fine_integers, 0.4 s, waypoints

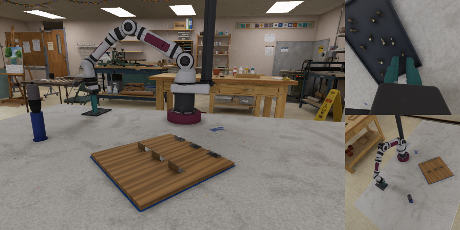R 28 -479 25, -5 4 -100, 59 81 0, 12. Camera 1015 151 295, -95 -20 -26, -21 98 2
2843,-47892,2493,-9539,-29358,-331,1152

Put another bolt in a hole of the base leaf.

2905,-47830,1733,-9607,-29556,-85,1152
